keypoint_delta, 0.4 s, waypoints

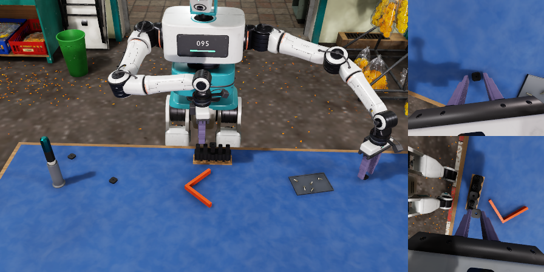R -1 946 1137, -1 100 1, 6 1 -100, 27. L 648 1059 1063, 1 100 0, -84 1 -55, 44. Base. Camera 1082, 1 64 77, 100 -1 0

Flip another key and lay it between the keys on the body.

R581519516505500472499499525 L500500500 B500500500
